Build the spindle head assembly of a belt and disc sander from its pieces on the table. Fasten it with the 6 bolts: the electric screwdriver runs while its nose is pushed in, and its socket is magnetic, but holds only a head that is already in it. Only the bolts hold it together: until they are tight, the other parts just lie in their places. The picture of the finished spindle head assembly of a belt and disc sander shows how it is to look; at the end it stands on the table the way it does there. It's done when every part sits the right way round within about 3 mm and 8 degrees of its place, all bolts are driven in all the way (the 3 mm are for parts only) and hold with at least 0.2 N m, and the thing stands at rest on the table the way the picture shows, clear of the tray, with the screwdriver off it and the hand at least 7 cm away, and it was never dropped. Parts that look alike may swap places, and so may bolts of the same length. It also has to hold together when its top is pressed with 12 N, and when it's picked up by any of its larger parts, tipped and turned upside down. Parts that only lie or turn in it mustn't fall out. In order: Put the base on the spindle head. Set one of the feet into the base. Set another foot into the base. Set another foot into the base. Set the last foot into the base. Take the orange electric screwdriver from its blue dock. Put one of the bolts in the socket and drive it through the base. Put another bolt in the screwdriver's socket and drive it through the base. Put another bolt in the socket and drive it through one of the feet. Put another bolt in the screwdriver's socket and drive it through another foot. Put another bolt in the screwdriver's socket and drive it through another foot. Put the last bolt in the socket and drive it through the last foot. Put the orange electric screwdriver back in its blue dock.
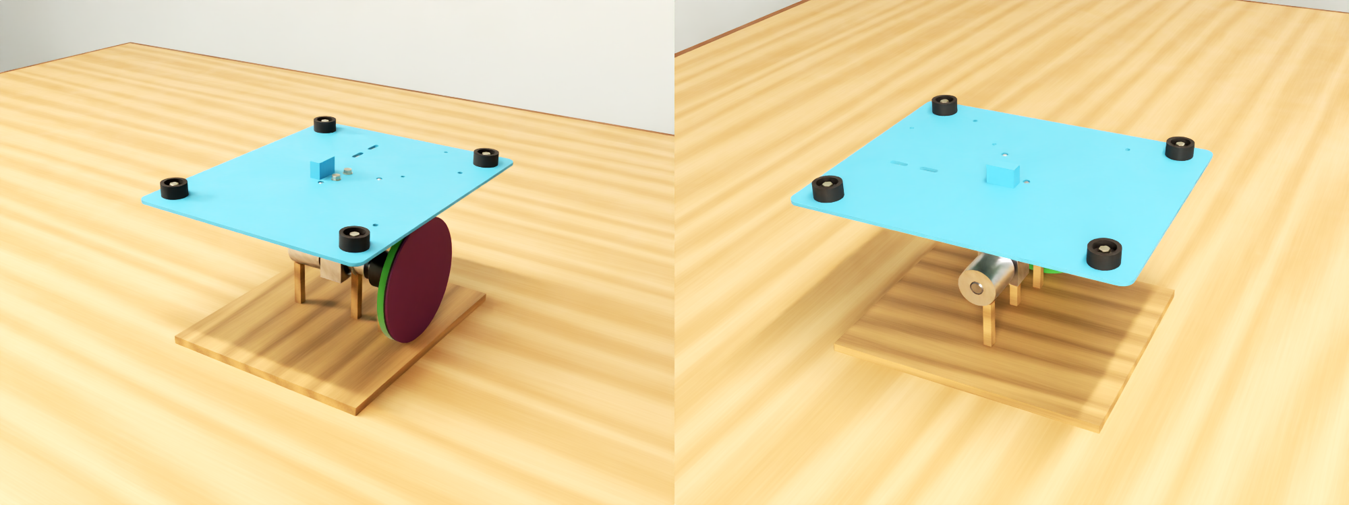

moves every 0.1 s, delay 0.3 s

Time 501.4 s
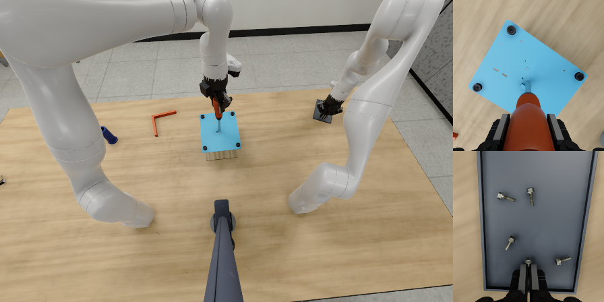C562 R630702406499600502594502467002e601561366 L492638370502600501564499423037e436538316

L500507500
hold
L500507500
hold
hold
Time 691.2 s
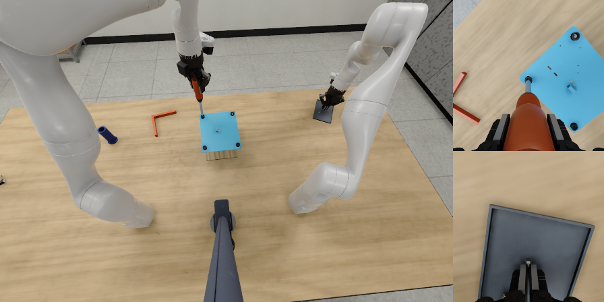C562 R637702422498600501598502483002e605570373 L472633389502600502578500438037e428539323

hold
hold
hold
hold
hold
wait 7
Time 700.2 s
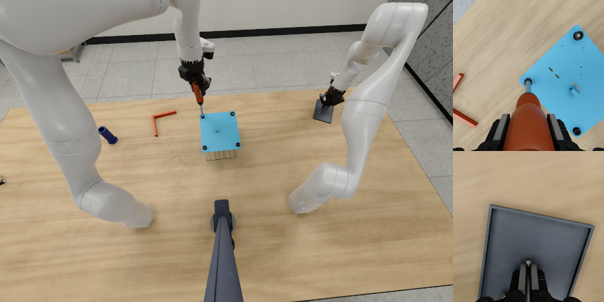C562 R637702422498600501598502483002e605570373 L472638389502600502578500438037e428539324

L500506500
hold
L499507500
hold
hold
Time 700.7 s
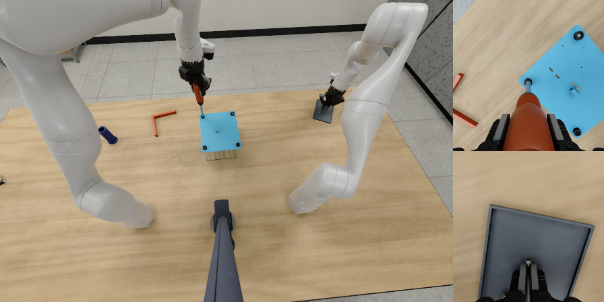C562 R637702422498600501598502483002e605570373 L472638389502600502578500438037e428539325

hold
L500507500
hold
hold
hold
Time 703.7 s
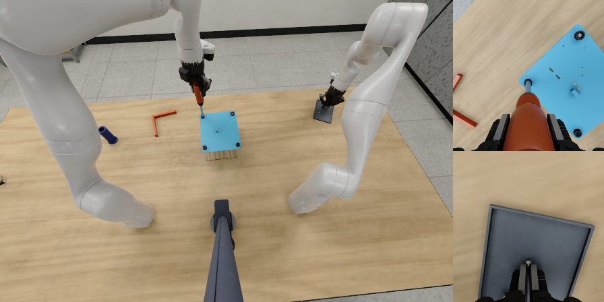C562 R637702422498600501598502483002e605570373 L472639389502600502578500438037e428539325

L500507500
hold
hold
hold
hold
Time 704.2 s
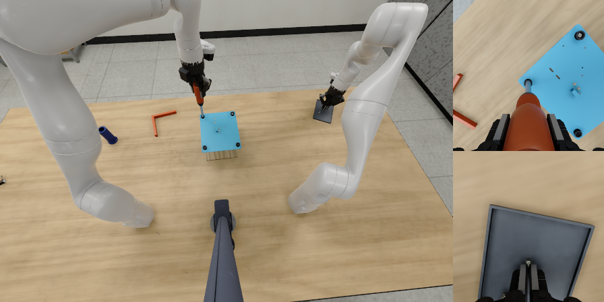C562 R637702422498600501598502483002e605570373 L472639389502600502578500438037e428539325

hold
L500507500
hold
hold
hold
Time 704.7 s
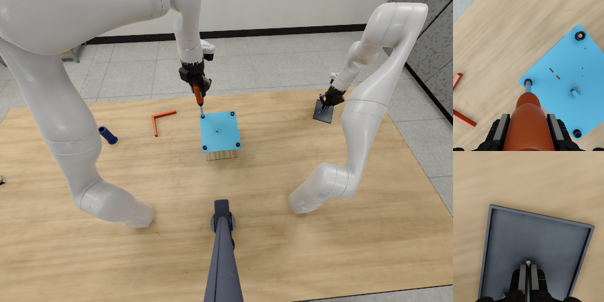C562 R637702422498600501598502483002e605570373 L472639389502600502579500438037e428539325

hold
hold
hold
hold
hold
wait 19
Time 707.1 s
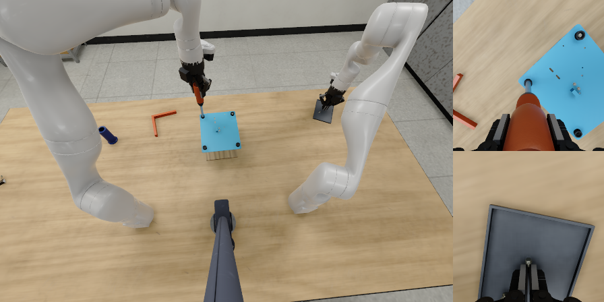C562 R637702422498600501598502483002e605570373 L472639389502600502578500438037e428539325

hold
hold
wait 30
R500496500 L500505500
R500488500 L500502499
R495477498502497499500 L500500499
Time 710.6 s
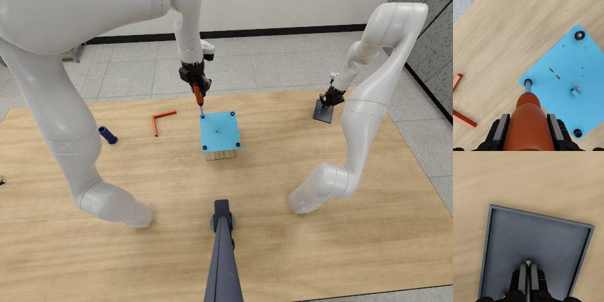C562 R637702422498600501598502483002e605570373 L472639389502600502578500438037e428539325

R485469494505493499500 L500498499
R473468491508489499500 L500498500
R467473491510486499500
R463480490510485500500 L500498500
R464482490511485501500
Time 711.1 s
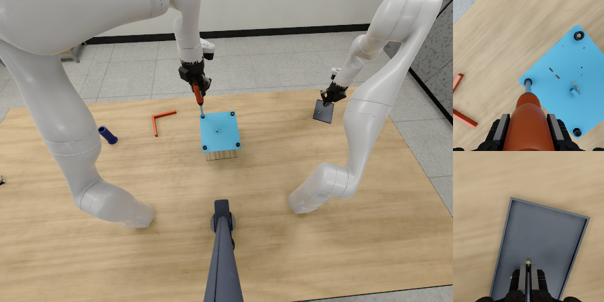C562 R633692420499600506599501489002e602563367 L472638389502600502578500438037e428539324

R466483491511485502500
R467485491511485502500 L500497500
R466488491510485503500
R465489491510485503500 L500496500
R465491491510485504500
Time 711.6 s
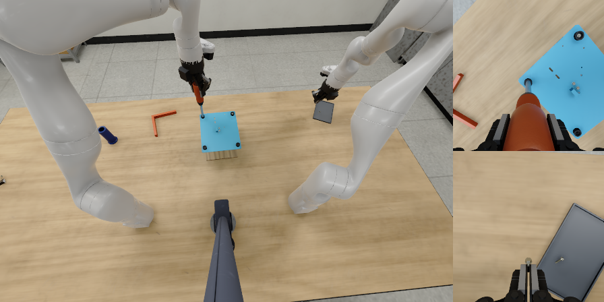C562 R614681415495597525599501517002e599547349 L472638389502600502578500438037e428539324

R465492491511485505500 L500496500
R466493491510485506500
R465494490510484506500 L500499500
R464494490509484507500
R464493490509485508500 L501498500
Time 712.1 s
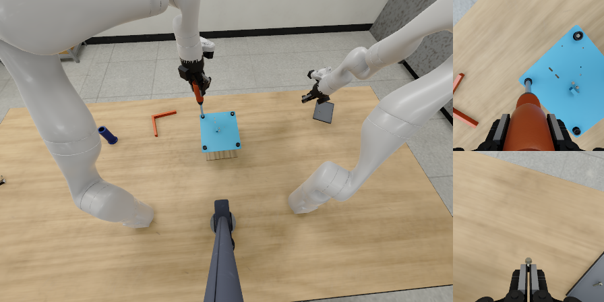C562 R596677411481590539590500543002e606541334 L472637389502600502578500438037e428539324

R464493491509485508500 L501497500
R463493490509485509500 L500497500
R463493490508484509500 L500497500
R463493489507484510500
R464493489507485510500 L500498500
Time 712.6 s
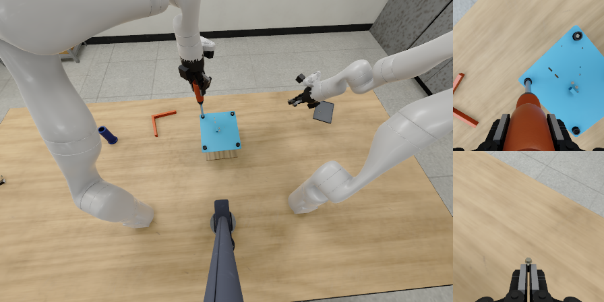C562 R577673406460580545574500567002e626546325 L473636389502600502578500438037e428539324

R465493488507485510500 L499498500
R465493488506485510500
R464492489505485510500 L500498500
R463491489505484510500 L501498500
R464492488504484511500 L500497500
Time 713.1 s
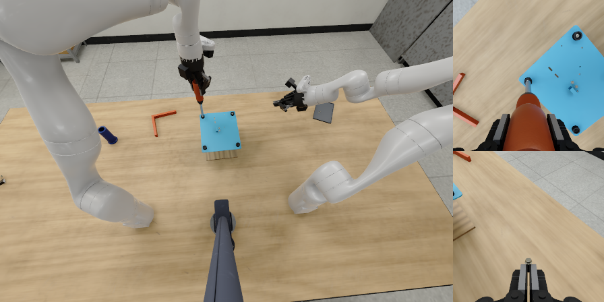C562 R558669400436566540553500585002e647562325 L472636389502600502578500438037e428539324

R464493488503485511500 L500492500
R464493489503485511500e510538528 L500484500
R462492488503484511500 L505473498
R463491488502485511500 L514466494
R463491488501485511500 L524462488
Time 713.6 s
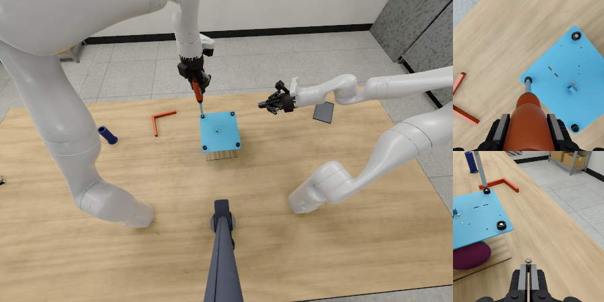C562 R539665394416550524527500596002e659582334 L472634389501600502578500438037e428539324

R463492487500485511500 L529462484
R462492486500484511500 L530467482
R461491485500484511500 L527473484
R459492485499486510500 L519485488
R458494487498488509500 L511499494
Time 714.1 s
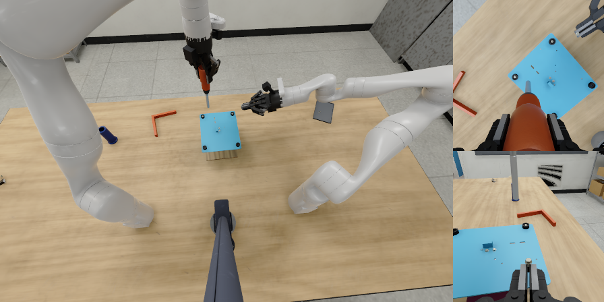C562 R519661388405531499499500600002e659601352 L482615384502600502579500438037e431538321

R462497490499491507500 L505507498
R473499493 L502504499
R484500496
hold
hold
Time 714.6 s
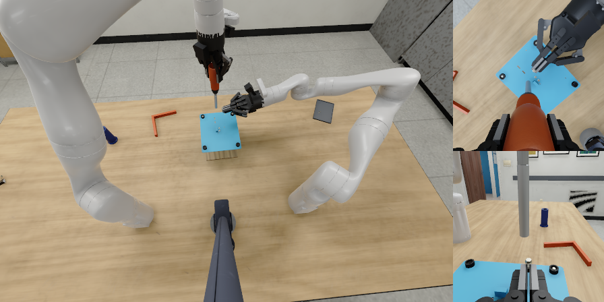C562 R498658382404516478477499597002e646619372 L490612379501600502578500438037e435539321

hold
hold
R500500500
hold
hold
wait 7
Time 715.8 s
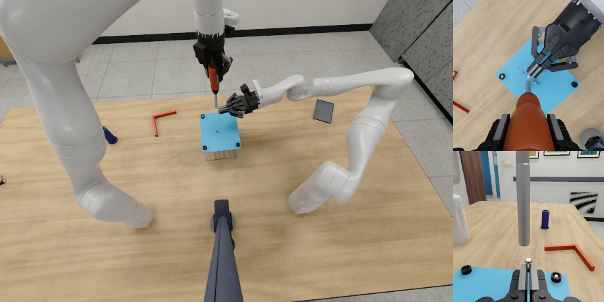C562 R495658381404516478478499597002e644620375 L490612379502600502578500438037e435539321

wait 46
L501500501
L503502502
L505504503
L505505503
L503504503
L501504501
L500503500
L500502500
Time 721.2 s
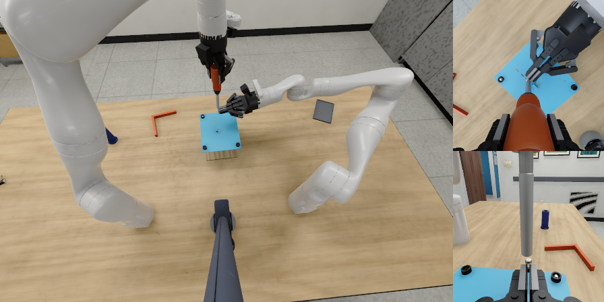C562 R495658381404516478478499597002e644620375 L491614380502600502578500438037e436540322

L500500500500503500500
L500500500500510500500
L500500500500516500500
L500500499500518500500
L500500499500518500500
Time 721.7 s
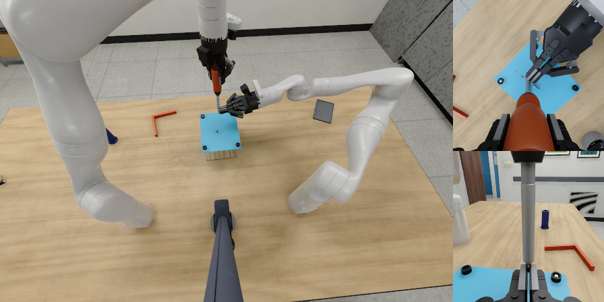C562 R495658381404516478478499597002e644620375 L492615380501600502576500435037e436540323

L500500499500518500500
L500500499500518500500
L500500501499518500500
L500500499500518500500
L500500499500518500500
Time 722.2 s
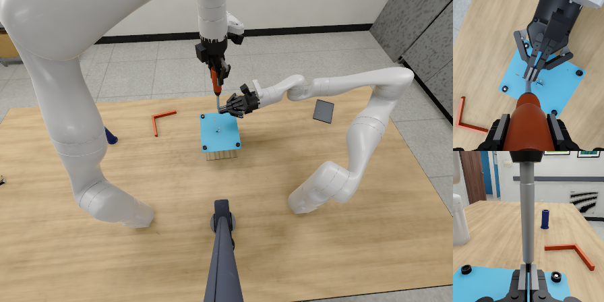C562 R495658381404517478478499597002e644620375 L492615380502600502551501414037e435540323

L500499499500518500500
L500500501499518500500
L500500501499518500500
L500500499500518500500
L501500499500518501500
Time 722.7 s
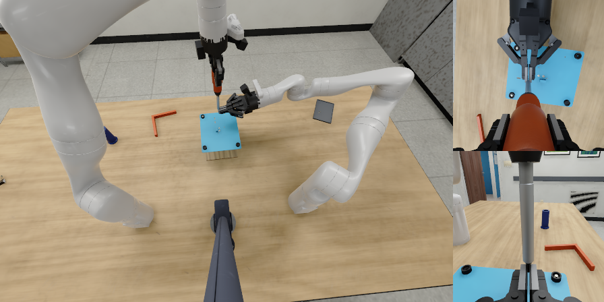C562 R495658381404517478478499597002e644620375 L492615380502600502520501402037e434540325

R500499500 L499499499500518500500
L500500499500518500500
L500499499500518500500
L501499499500518501500
L499499499500517500500
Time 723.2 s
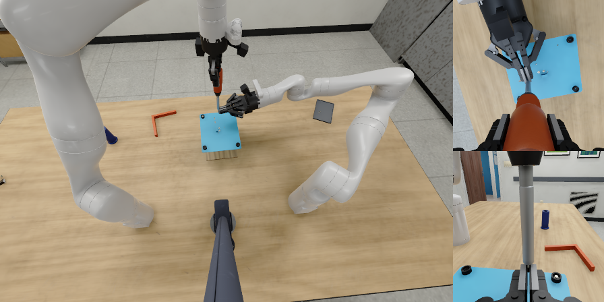C562 R495658381404516478478499597002e644620375 L492615380501600501486501401037e433541327

L500499499500508500500
L500499500499494500500
L500500500499485500500
L499500501499482499500
L501499501499482500500
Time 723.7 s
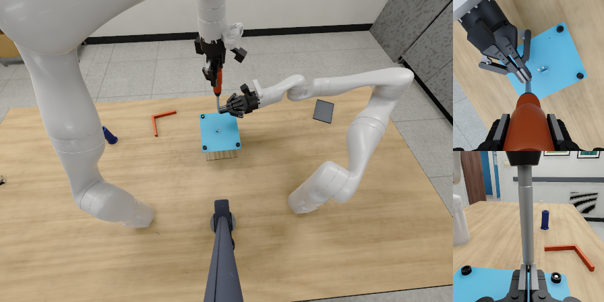C562 R495658381404516478478499597002e644620375 L492615380501600501464502407037e431541327

L501499501499482500500
L501499499500482500500
L499500500500482499500
L500499499500482500500
L500499500500482500500
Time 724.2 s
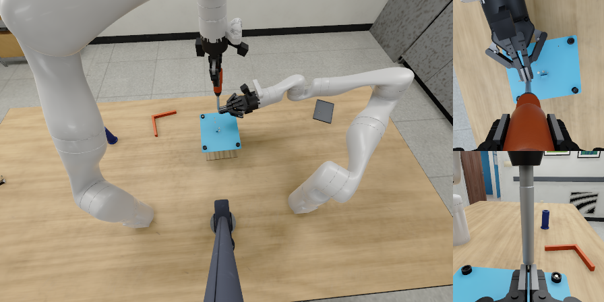C562 R495658381404516478478499597002e644620375 L492616380501600501495501400037e433541327

L501499499500482500500
L499499501499482499500
L499499501499482499500
L500499501499482500500
L500499499500482500500
